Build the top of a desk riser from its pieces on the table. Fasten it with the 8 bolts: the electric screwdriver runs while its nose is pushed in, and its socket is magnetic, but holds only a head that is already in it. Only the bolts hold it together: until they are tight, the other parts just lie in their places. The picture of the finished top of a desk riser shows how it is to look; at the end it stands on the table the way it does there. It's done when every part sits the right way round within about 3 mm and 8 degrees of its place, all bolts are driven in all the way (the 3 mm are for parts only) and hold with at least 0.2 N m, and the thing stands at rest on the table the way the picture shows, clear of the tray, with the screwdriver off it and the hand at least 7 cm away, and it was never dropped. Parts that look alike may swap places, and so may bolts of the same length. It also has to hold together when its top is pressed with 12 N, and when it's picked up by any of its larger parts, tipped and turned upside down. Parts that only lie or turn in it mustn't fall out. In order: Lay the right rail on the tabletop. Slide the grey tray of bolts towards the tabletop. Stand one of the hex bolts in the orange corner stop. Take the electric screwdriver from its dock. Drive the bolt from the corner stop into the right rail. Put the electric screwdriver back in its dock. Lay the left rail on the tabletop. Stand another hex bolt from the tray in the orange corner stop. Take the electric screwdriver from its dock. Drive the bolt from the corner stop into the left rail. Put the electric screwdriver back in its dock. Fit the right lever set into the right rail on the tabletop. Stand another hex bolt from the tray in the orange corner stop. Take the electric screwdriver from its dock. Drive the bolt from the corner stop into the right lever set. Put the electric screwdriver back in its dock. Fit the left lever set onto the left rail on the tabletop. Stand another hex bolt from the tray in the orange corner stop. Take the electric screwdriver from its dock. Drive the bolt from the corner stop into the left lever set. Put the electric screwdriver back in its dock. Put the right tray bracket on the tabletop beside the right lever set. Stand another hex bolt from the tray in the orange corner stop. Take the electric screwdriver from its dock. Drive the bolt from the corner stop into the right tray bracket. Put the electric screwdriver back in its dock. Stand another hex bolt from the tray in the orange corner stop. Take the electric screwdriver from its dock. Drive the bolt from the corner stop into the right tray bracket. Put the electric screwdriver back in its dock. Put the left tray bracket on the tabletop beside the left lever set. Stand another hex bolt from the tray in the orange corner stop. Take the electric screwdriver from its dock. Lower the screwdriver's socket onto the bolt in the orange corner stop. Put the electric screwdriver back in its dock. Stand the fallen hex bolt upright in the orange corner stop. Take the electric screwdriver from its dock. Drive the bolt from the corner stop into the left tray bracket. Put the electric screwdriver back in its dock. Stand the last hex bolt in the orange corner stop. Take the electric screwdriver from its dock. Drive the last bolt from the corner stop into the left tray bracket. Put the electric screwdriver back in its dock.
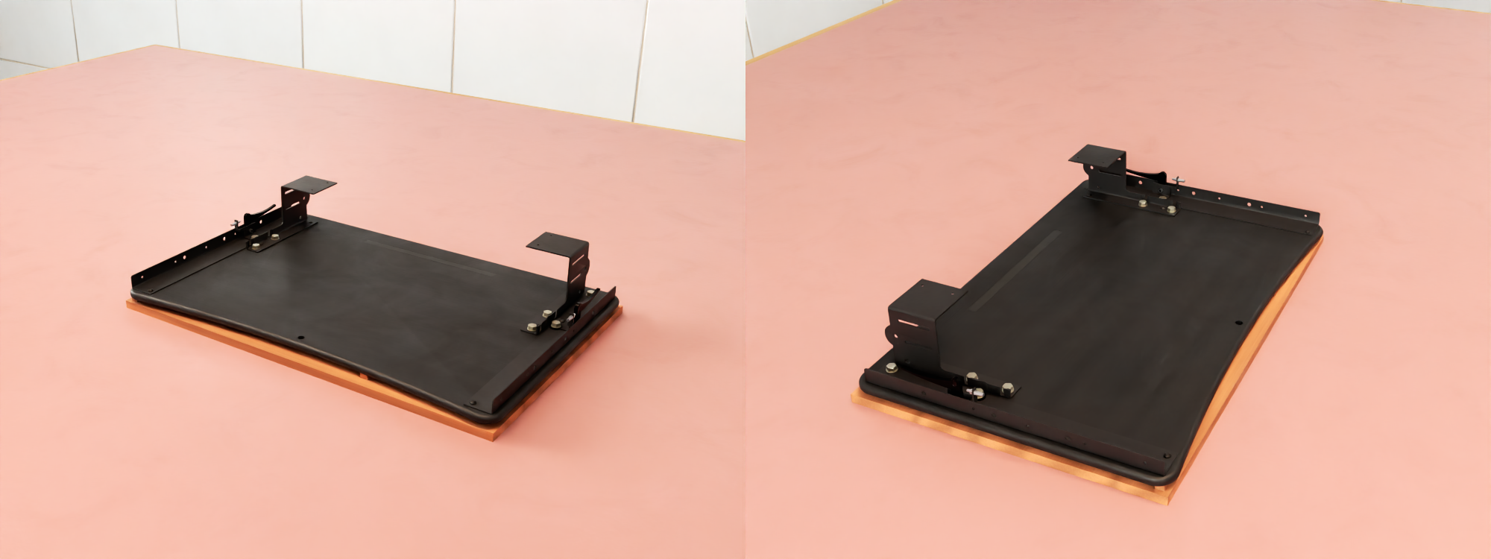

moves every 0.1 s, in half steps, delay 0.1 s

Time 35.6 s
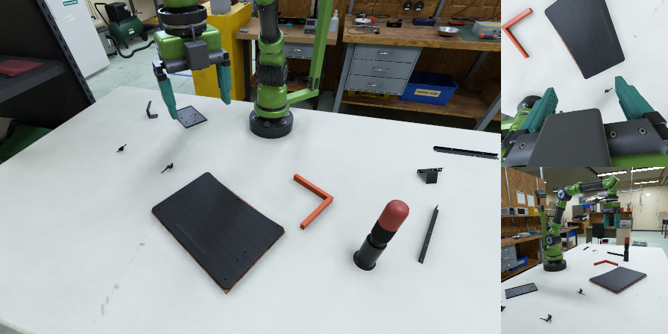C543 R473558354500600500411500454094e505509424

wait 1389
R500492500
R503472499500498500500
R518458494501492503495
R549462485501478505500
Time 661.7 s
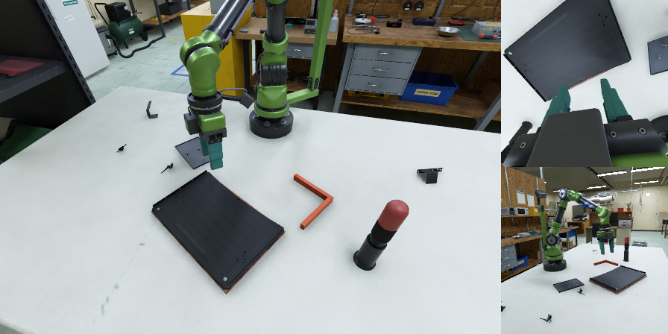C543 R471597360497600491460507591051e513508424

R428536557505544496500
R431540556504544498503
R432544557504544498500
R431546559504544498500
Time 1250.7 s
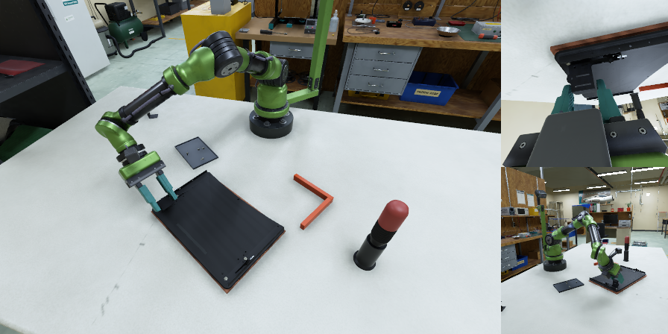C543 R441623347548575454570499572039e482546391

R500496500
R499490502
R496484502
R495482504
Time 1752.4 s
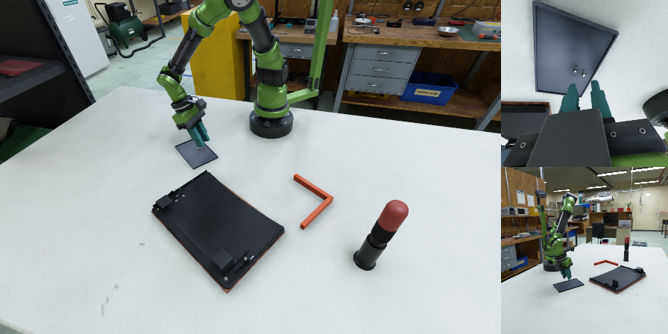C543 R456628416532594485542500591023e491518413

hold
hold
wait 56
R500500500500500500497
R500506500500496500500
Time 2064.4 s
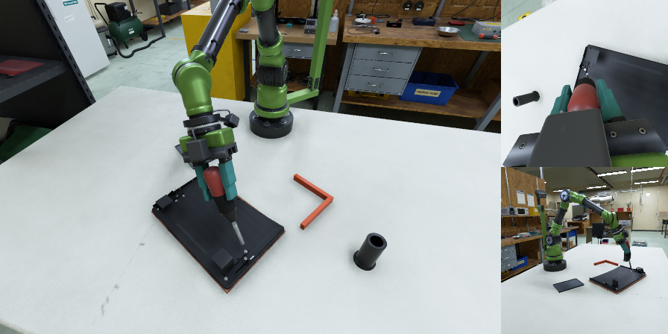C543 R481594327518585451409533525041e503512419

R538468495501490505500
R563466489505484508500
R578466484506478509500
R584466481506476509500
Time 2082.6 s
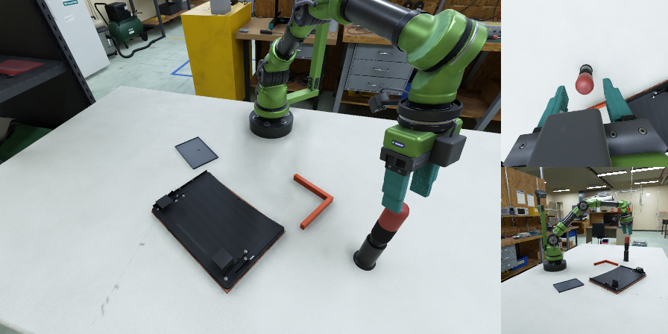C543 R559578312510597478410500456058e531525399

R430502537507542497495
R416510545507550497500
R416510550506552494497
R417510552506554494500
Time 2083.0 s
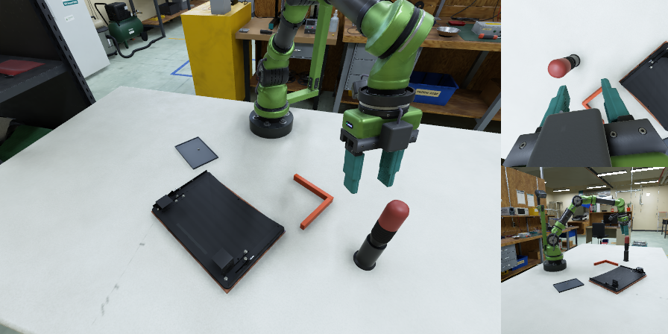C543 R544578321506598479401503487050e527517408

R414512553508554495496
R416516554508554495500
R420520554505552496497
R422520555505552496500
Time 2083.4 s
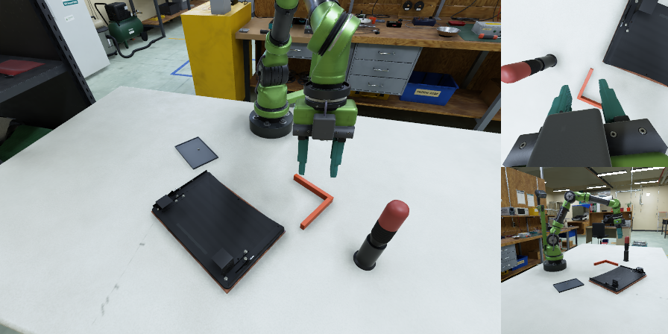C543 R525581333502598482404508528043e522511418

R422522555506552494497
R424524556505552496500
R425526558505554496497
R427528559505554496500
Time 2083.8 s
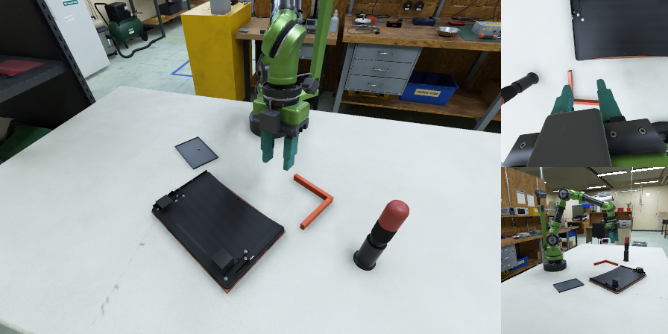C543 R508586345499599485424509564037e519507427

R428528561505552496497
R431528563505552496500
R433530567505554496497
R435530568505554496500
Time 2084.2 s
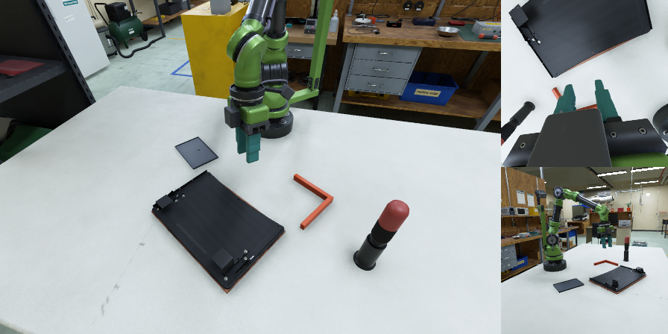C543 R493593359498599488456509589031e516505433

R437530569505554496497
R441534570503554495500
R443538571503554495496
R443538571504556498500
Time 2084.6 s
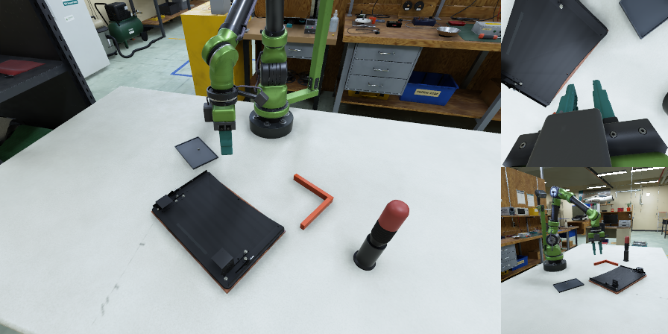C543 R479600374498600492497508600024e513504438

R445538572504556498500
R446540570504554498500
R447542568504554498500
R448544569503554495500
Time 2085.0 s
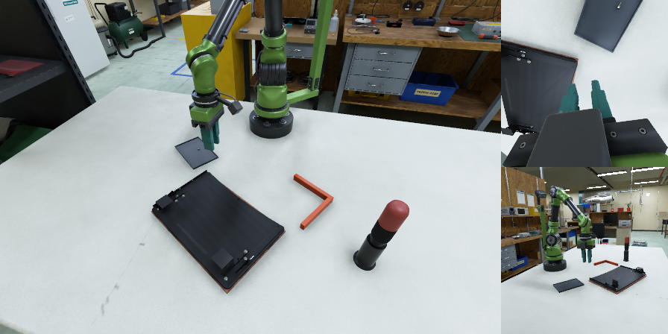C543 R467609390498600496539505592024e511504438

R450546570503554495500
R453548570504552498500
R456548565503550499500
R465546554503542499500
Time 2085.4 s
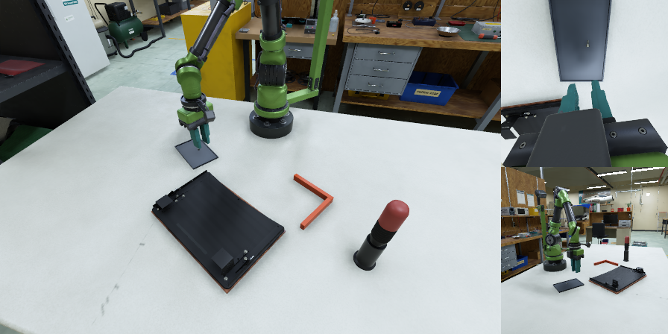C543 R456619405500600499573501569024e507506431

R474542538501532498500
R485536521501518498500
R493532508
R497520501502502501500
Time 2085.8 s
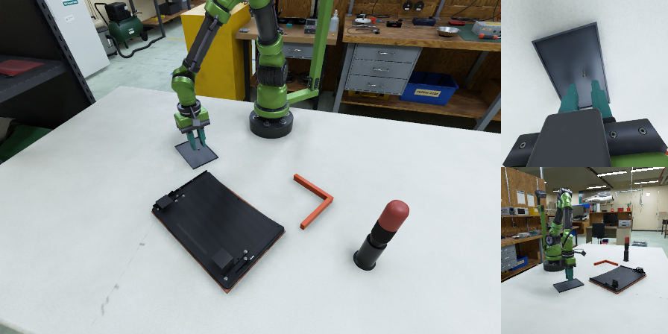C543 R451628412501600500585499553024e500510423

hold
hold
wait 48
R502500501500500500489
R502506501
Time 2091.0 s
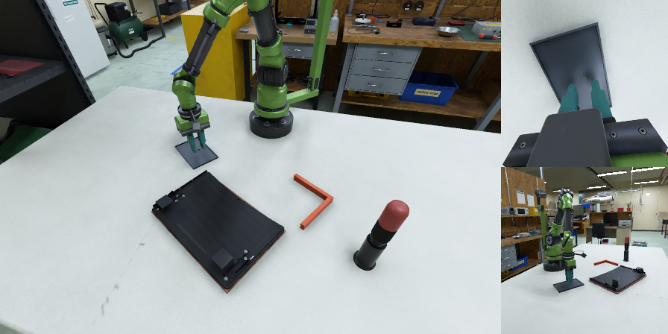C543 R451630412501600500585499552024e498512421

R503514502497502501500
R503516502
R502516501
R502512501
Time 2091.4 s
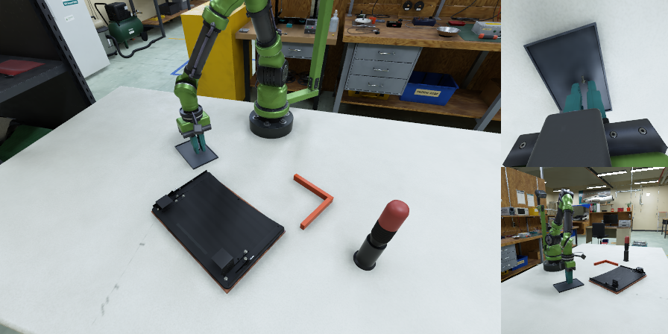C543 R452633413500600499586500551013e497512420

R501508503
R500504500
hold
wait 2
Re502504492
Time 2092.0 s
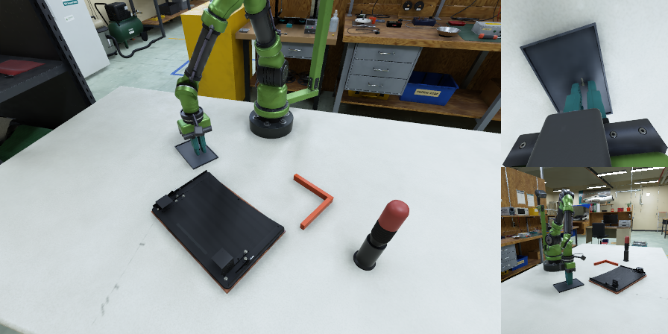C543 R452634413500600499586500551013e496513419

hold
hold
hold
R500500500500500500497
R500500500500500500508
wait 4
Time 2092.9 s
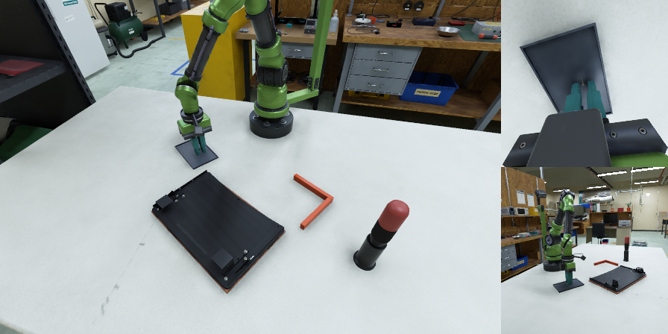C543 R452634413500600499586500551013e497513418

hold
R498500499500500500508
R498500499500500500508
R500500500
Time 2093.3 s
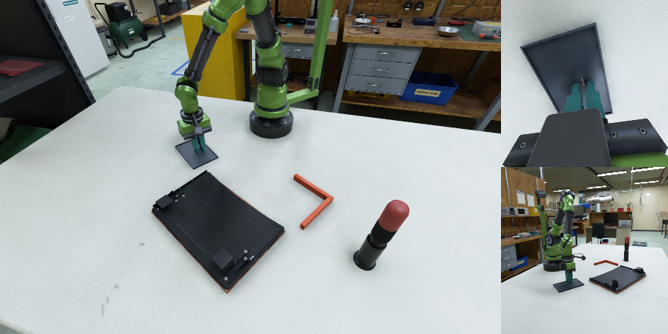C543 R452634413501600499586500551011e497513418

hold
hold
R500500500500500500497
hold
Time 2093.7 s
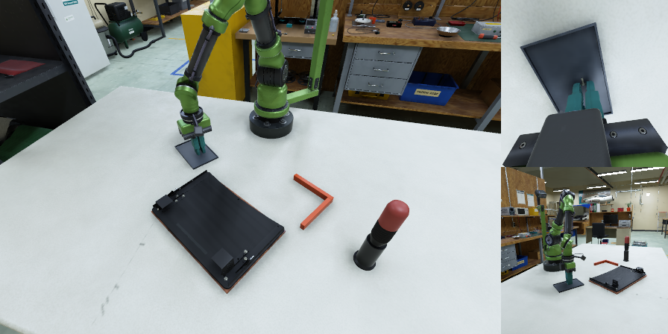C543 R452634413500600499586500551007e497513418

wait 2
R500496500
R500486500
R500480500
hold
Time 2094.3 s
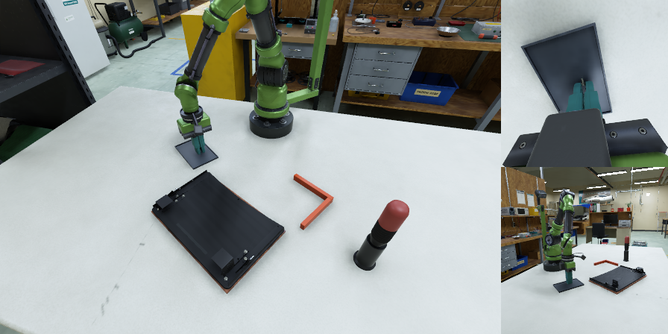C543 R452633413501600499586500551006e497513419

hold
R500500500
hold
Re509506485
hold
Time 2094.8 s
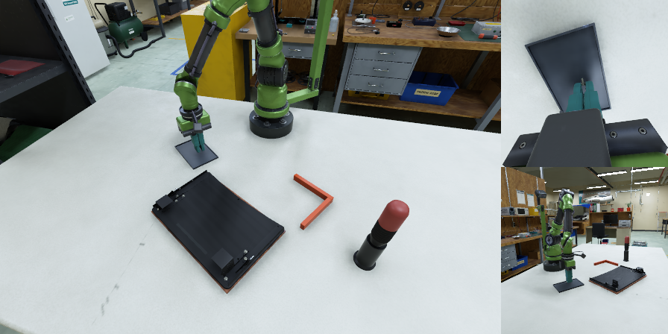C543 R452631413501600499586500551006e499512420

hold
hold
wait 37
R507486492497498498500
R518470483490494497500
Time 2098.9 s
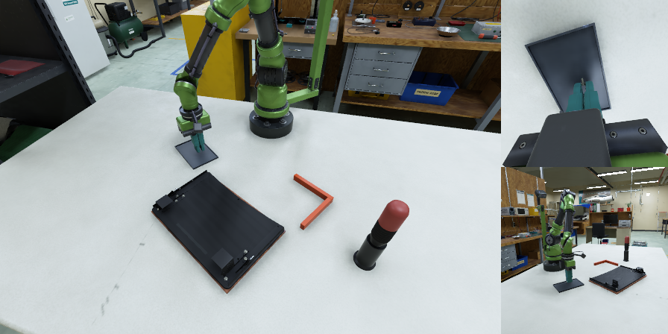C543 R452631413500600499586500551006e500513418

R539468463482484491500
R561470441473476486500
R576472434468472483500
R581474432468470480500
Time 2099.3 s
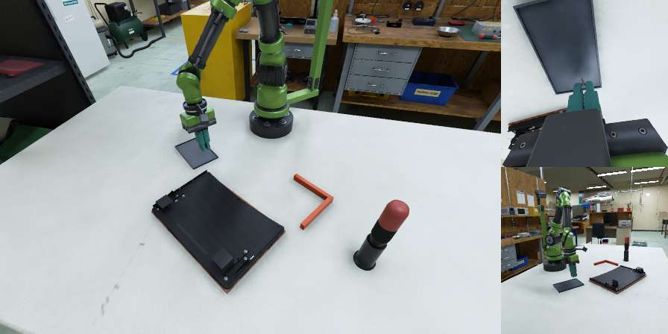C543 R460625405508599487580502560006e504508427

R584478434470470477500
R586480435469470474500
R588482436470470472500
R590488437474470470500
